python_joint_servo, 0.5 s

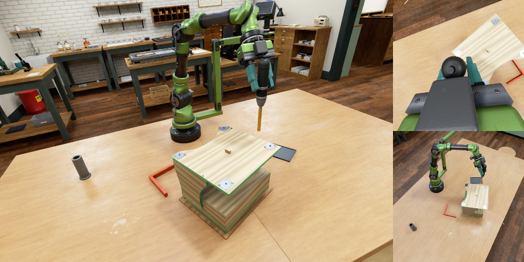R joints -28 8 -6 78 -38 77 11, 464 134 1145, 54 -6 -84, -13 -99 -1, 36. Camera 957 -238 1350, -83 26 -50, 35 93 -9
arm.servo_j([-0.493, 0.135, -0.104, 1.367, -0.659, 1.347, 0.198])
arm.gripper.move(0.036)

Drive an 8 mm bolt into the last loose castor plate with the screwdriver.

arm.servo_j([-0.514, -0.210, -0.068, 1.757, -0.714, 1.329, 0.273])
arm.gripper.move(0.026)
